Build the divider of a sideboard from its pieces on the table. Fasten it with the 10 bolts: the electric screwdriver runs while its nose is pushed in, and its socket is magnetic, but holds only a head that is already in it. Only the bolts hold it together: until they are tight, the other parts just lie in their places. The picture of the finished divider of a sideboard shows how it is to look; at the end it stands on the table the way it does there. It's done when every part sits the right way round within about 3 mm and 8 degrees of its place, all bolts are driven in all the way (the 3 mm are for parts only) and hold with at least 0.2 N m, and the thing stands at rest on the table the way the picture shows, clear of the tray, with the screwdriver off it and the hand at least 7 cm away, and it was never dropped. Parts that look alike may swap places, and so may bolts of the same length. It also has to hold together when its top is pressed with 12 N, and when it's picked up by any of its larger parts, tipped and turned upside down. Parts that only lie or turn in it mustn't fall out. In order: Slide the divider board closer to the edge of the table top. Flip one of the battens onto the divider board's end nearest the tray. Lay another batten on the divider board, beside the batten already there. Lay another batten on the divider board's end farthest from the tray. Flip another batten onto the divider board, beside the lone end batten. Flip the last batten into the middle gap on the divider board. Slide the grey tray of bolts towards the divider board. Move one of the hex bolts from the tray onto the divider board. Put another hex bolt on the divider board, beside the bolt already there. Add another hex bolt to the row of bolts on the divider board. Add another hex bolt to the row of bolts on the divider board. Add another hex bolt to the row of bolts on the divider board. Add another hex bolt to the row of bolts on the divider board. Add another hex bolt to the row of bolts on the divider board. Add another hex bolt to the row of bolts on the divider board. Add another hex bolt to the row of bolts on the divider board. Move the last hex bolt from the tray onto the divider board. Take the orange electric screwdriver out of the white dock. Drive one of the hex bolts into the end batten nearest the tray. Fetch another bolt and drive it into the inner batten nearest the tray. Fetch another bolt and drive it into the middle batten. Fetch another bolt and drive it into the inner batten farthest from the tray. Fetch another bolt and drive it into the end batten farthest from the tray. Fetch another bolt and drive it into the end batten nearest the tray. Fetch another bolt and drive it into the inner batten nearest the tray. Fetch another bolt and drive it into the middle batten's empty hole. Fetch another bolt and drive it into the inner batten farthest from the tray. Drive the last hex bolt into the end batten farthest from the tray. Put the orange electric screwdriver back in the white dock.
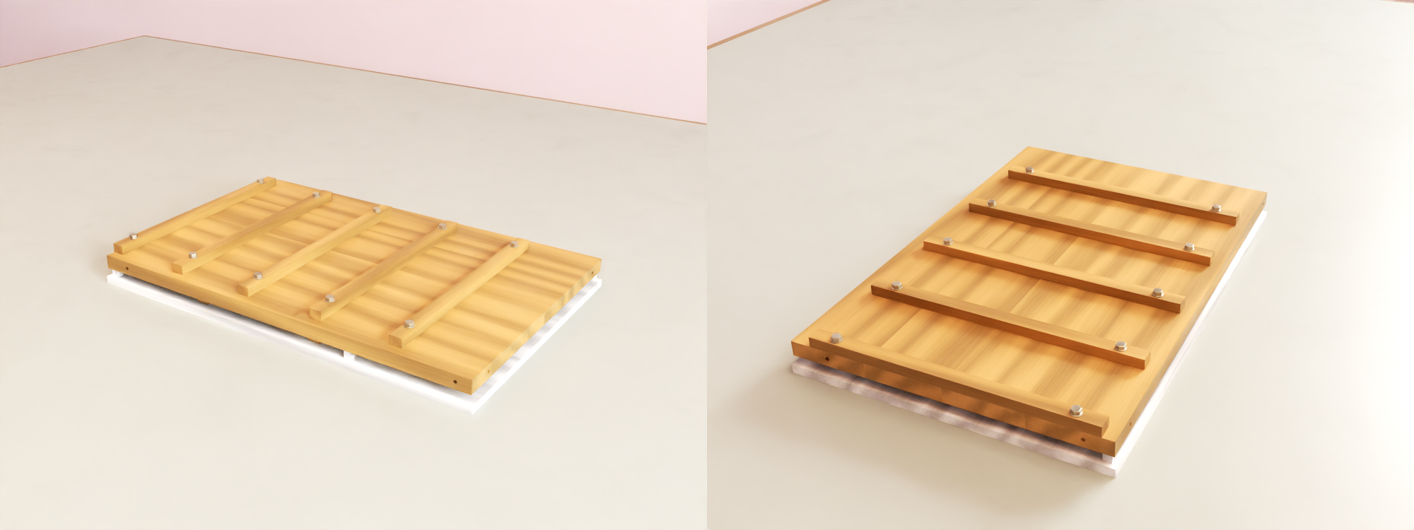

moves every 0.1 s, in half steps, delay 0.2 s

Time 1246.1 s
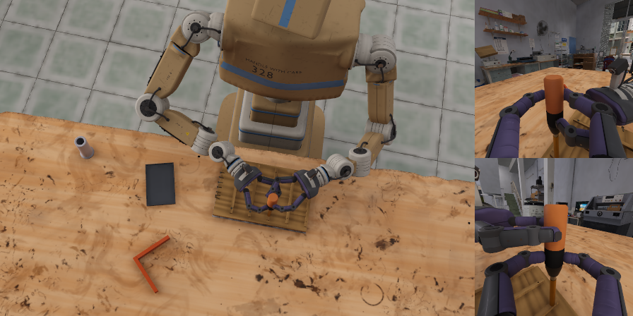C568 R538899369567503426426500433023t500480630i500520631e443892451 L536889370411500454454501589023t500520645i500481644e633913440

hold
hold
hold
hold
hold
hold
hold
hold
Ri500474483
hold
hold
hold
hold
hold
hold
hold
hold
hold
hold
hold
hold
hold
hold
hold
hold
hold
Ri500474482
hold
hold
Rt500516491
hold
hold
hold
hold
hold
hold
hold
hold
hold
hold
hold
hold
hold
hold
Lt500473487
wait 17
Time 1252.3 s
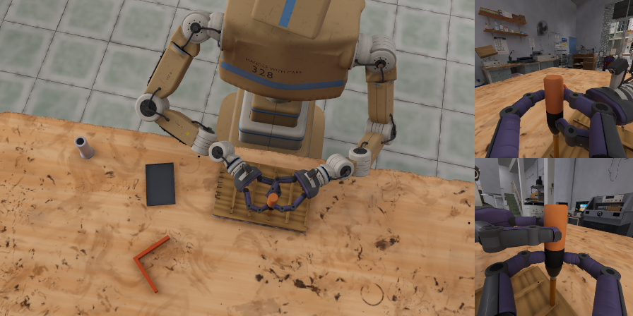C568 R538899369567503426426500433023t500480630i500520631e443892451 L536889370411500454454501589023t500520645i500481645e633913440

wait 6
Rt500513493i500478486
Rt500505498i500491496
Rt500499500i500501500
Rt500497500i500503500
Rt500495500i500505500 L501498502
Rt500492500i500506499
R500496500t500495500
Ri500503500 Li500536482
Ri500501500
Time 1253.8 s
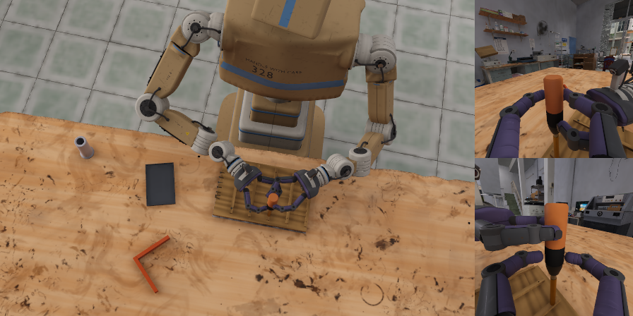C568 R538899370567503426426500433033t500475630i500525631e443892451 L536889370411500454454501589023t500520645i500481645e633913440

hold
hold
R501498502496500497500
R502500499492500497500t500501500
Rt500503499i500496499
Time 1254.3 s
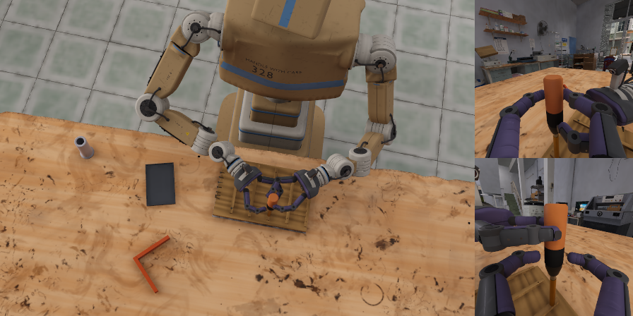C568 R538899369567503426426500433038t500472630i500527630e443892451 L536889370411500454454501589023t500520645i500480645e633913440

Rt500506498i500492497
Rt500508497i500488495
Rt500509497i500487495
Rt500509496i500486494
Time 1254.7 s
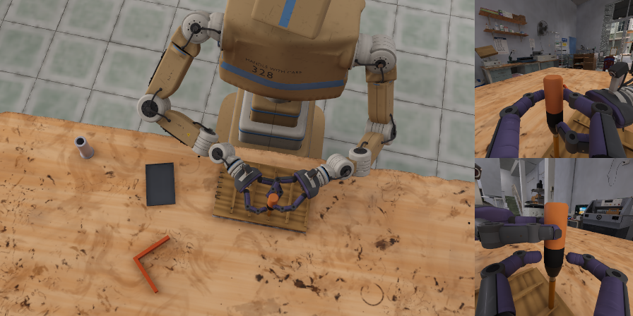C568 R538899369567500426426499433033t500475629i500524630e444893452 L536889370411500454454501589023t500520645i500480645e633913440

Rt500510496i500484493
Rt500511495i500483492 Lt500474487
Rt500513494i500481490
R501498502t500514494i500480490
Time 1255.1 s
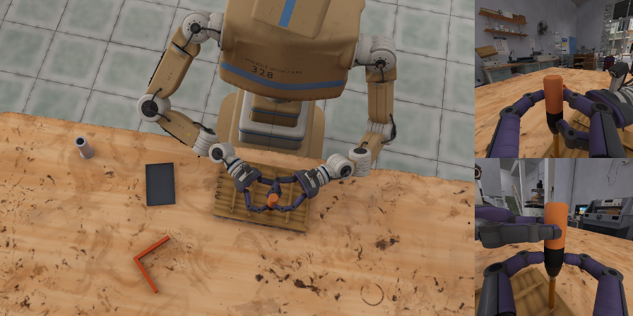C568 R538899369567500426426499433025t500479629i500520628e444893452 L536889370411500454454501589023t500520645i500480645e633913440

Rt500514493
Li500537481
Ri500479489
hold
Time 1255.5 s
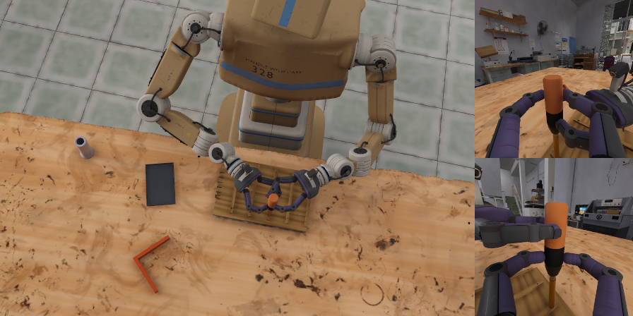C568 R538899369567500426426499433024t500480630i500520629e444893452 L537889370411500454454501589023t500519644i500480645e633913440

hold
hold
hold
hold
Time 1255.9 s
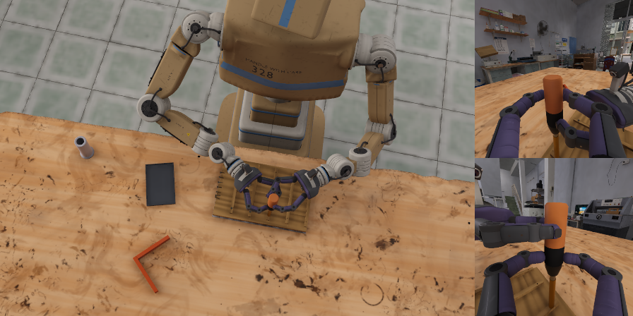C568 R538899369567500426426499433024t500480630i500520629e444893452 L537889370411500454454501589023t500519644i500480645e633913440

hold
hold
hold
hold
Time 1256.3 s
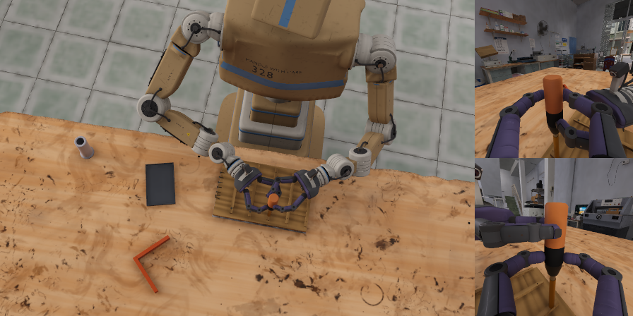C568 R538899369567500426426499433024t500480630i500520629e444893452 L537889370411500454454501589023t500519644i500480645e633913440

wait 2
Lt500475488
hold
Lt500479491i500531486
Lt500492497i500513496
Lt500501500i500499500
Lt500503500i500497500
Lt500504500i500496500
Lt500507500i500494500
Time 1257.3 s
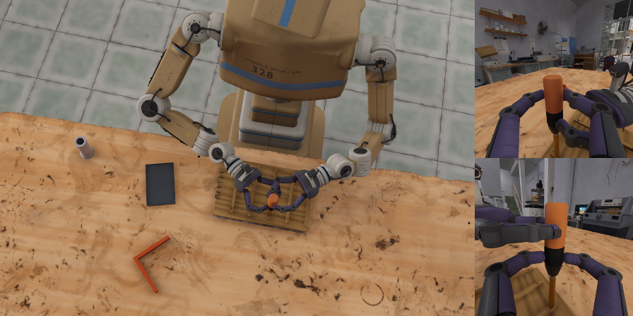C568 R538899369567500426426499433024t500480630i500520629e444893452 L537889370411500454454501589025t500521645i500479646e633913440

Lt500506501i500494501
Li500496501
Lt500506501i500494501
Lt500508501i500493500
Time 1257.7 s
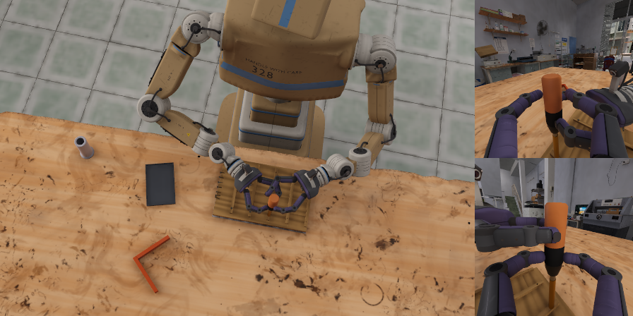C568 R538899369567500426426499433024t500480630i500520629e444893452 L536889370411500454454501589037t500527645i500473646e633913440

hold
hold
Li500498500
hold
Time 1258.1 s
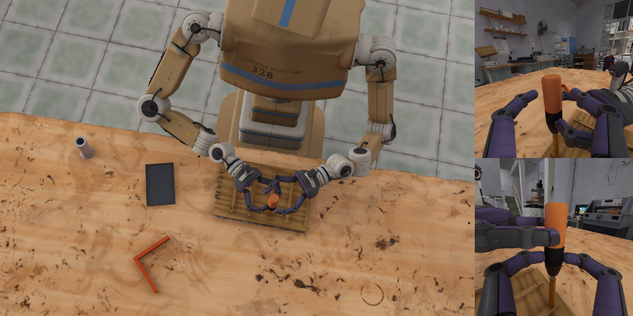C568 R538899369567500426426499433024t500480630i500520630e444893452 L536889370411500454454501589054t500536646i500465647e633913440

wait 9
R497498499501500497500 L507498505
R495498498505500493500 L517498512
R490498494509500491500 L532496520
R488496490512500487500 L545494527
R487498488512500485500 L549494527
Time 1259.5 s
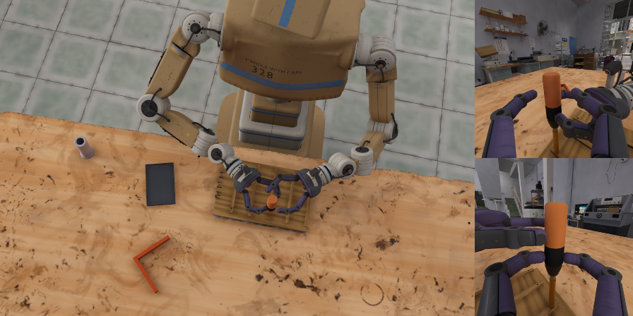C568 R538899368567500426426503433024t500480630i500520630e444893452 L539889371411500454454501589055t500536646i500465647e634914441

R487498488512500485500e498494496 L540496522
R485498488512500485500 L524498512
R485498488512500485500 L507498505
R485500488512502485500
